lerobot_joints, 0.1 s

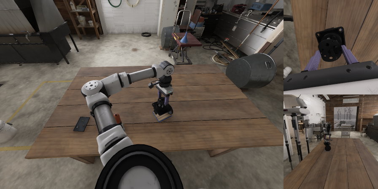R joints -35 88 88 108 84 92 -6, 667 -166 954, -13 -6 -99, 91 39 -14, 63. Torso joints 690. Base. Camera 248 -4 1479, 67 -3 -75, -5 -100 0
{"j1.pos": -35.3, "j2.pos": 87.7, "j3.pos": 87.5, "j4.pos": 108.0, "j5.pos": 83.6, "j6.pos": 92.3, "j7.pos": -6.1, "grip.pos": 57, "t1.pos": 689.6, "forward.pos": 0.0, "left.pos": 0.0, "turn_left.pos": 0.0}

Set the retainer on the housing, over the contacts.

{"j1.pos": -35.3, "j2.pos": 87.4, "j3.pos": 88.0, "j4.pos": 108.0, "j5.pos": 84.1, "j6.pos": 91.9, "j7.pos": -6.1, "grip.pos": 48, "t1.pos": 689.6, "forward.pos": 0.0, "left.pos": 0.0, "turn_left.pos": 0.0}
